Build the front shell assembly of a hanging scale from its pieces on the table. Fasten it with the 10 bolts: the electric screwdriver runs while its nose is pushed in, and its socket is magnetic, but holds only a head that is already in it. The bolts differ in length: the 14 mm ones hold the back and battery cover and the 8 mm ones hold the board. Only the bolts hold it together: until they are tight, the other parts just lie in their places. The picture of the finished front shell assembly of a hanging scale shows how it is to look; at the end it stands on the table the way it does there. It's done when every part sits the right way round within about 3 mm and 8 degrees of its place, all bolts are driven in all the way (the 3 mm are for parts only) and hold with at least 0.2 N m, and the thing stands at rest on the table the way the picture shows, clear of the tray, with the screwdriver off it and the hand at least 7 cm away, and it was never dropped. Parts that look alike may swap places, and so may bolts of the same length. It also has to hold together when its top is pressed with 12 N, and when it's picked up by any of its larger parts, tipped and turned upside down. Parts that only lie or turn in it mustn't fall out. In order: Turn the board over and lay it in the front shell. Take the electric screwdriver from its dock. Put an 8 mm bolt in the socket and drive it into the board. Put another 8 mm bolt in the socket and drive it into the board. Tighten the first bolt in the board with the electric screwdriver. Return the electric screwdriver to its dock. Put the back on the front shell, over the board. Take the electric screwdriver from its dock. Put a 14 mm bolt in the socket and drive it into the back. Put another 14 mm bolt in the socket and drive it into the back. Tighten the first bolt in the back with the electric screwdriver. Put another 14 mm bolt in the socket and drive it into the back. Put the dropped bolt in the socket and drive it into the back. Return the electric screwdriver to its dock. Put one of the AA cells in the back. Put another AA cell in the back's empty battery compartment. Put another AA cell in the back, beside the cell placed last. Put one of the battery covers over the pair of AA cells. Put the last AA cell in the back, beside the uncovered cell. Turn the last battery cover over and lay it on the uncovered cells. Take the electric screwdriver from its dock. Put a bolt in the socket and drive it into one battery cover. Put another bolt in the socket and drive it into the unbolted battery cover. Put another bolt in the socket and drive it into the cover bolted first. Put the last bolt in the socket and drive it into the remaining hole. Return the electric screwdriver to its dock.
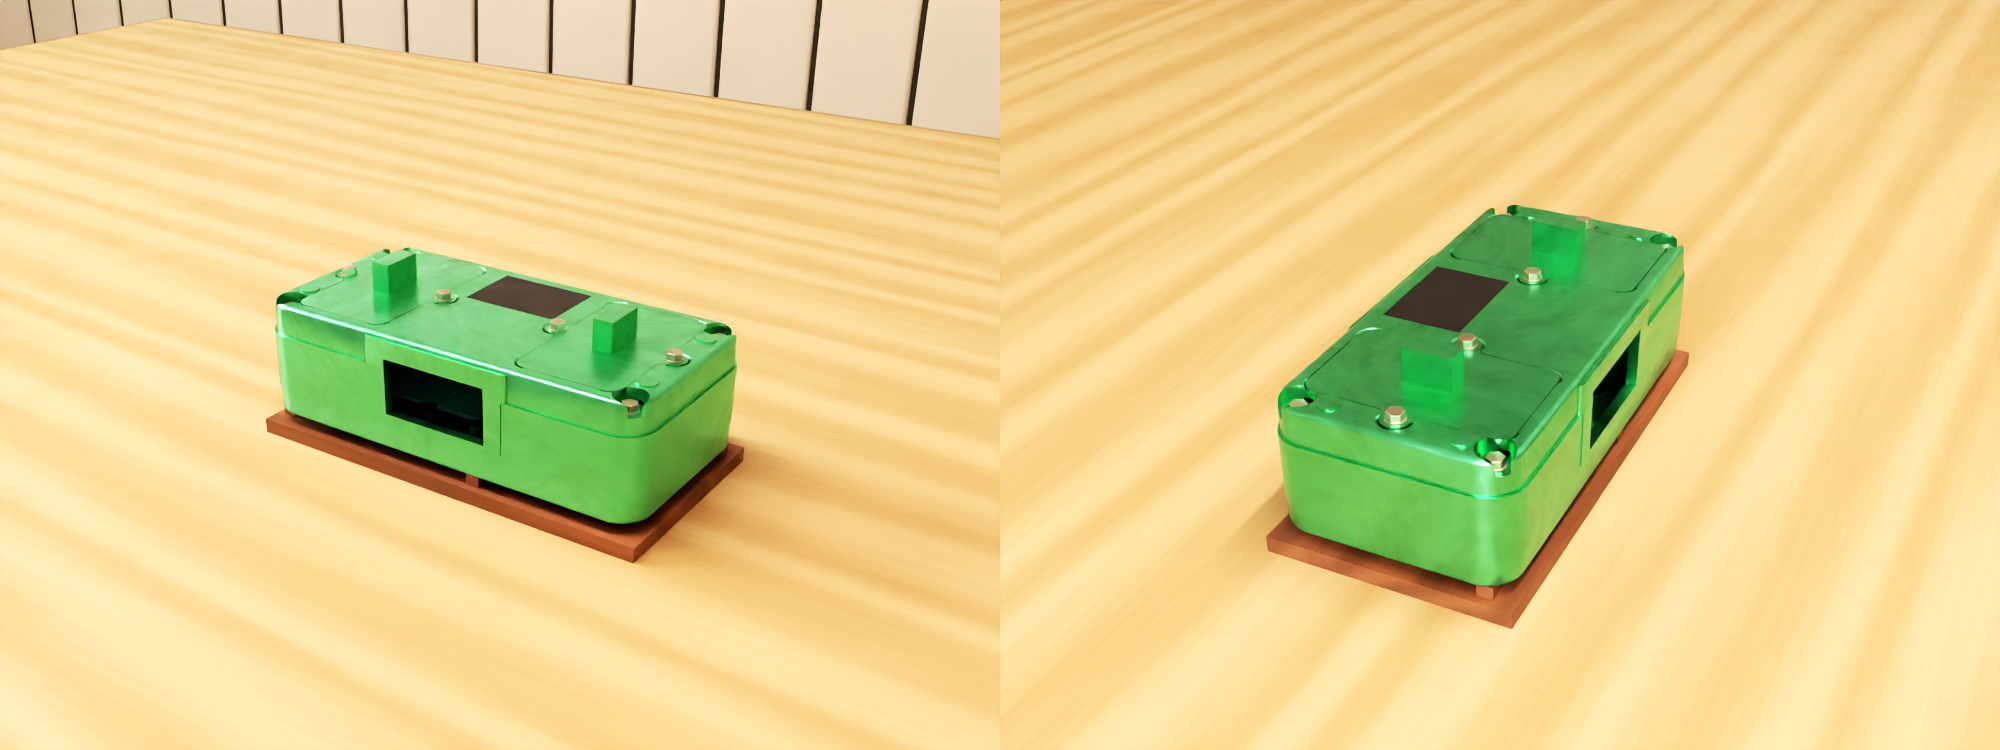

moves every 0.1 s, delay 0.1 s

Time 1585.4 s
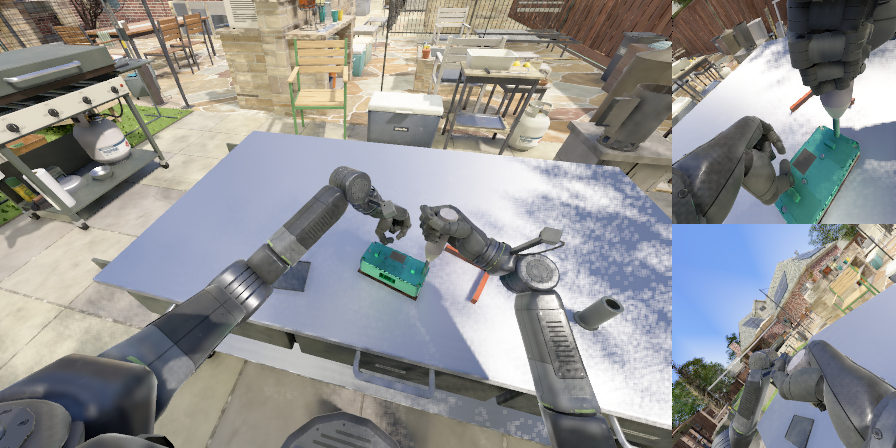C545 R538586336400492497498483599000t537565602i519534573m506533573r491528569l479527568e585625242 L537624357514597478414500449001t517465607i518441608m506457574r490460566l479461559e453603309 E514541

R498503500
hold
hold
R499502499
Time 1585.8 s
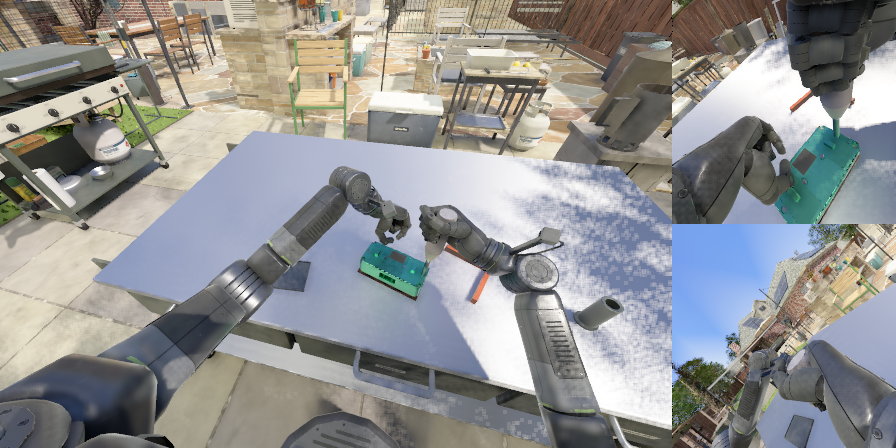C545 R538587337400492497498484599000t537565602i519534573m506533573r492528569l479527568e585625242 L537624357514597478414500449001t517465607i518441608m506457574r490460566l479461559e453603309 E514541

hold
R499503499
hold
hold
